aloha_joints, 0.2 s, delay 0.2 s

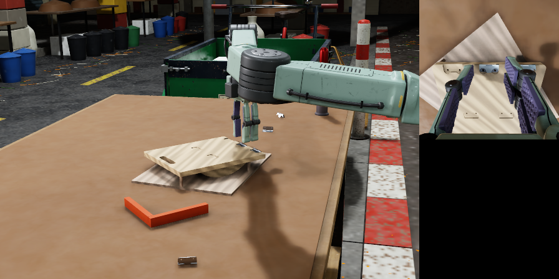R joints -7 96 86 83 84 95 56, 702 -333 76, 0 0 -100, -73 68 0, 47. Torso joints 592. Base. Camera 382 1092 483, 27 -92 -28, -96 -27 -2
[-0.120, 1.673, 1.502, 1.451, 1.474, 1.651, 0.979, 0.39, 0.592, 0.000, 0.000, 0.000]

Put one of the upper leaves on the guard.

[-0.118, 1.682, 1.494, 1.446, 1.467, 1.660, 0.980, 0.37, 0.592, 0.000, 0.000, 0.000]
